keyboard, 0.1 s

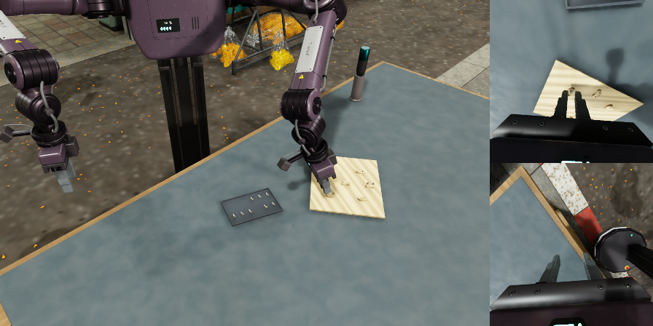R -426 616 686, 0 100 0, -23 0 97, 44. L 216 725 777, 32 95 6, -24 2 97, 13. Base. Camera 772, 0 64 77, 100 1 0

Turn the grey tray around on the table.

L> a12 r7 s2 k1 j1 z40
